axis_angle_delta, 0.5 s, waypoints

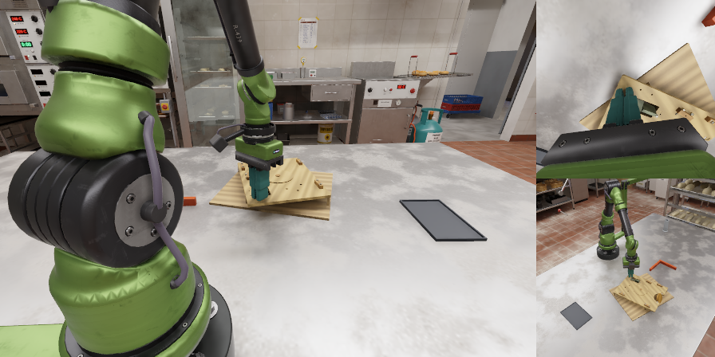R 311 -116 51, -1 0 -100, 71 71 0, 5. Camera -174 -122 314, 90 -2 -43, -3 -100 -1

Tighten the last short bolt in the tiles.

position: 0.3 0.1 -0.1; rotation: 0.01 -0.01 -1.00 18.0; gripper: 0.4
